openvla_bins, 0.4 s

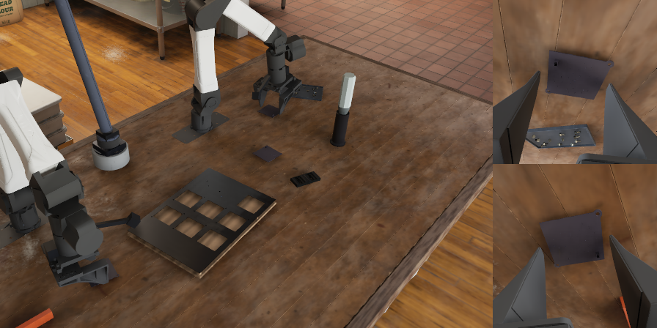R -322 226 1113, -4 80 60, 55 52 -66, 75. L 80 -186 1686, 10 69 72, -78 -39 48, 75. Camera 883, 4 -80 -60

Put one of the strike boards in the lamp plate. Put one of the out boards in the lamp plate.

128 132 131 129 127 128 255 127 131 130 128 127 128 255
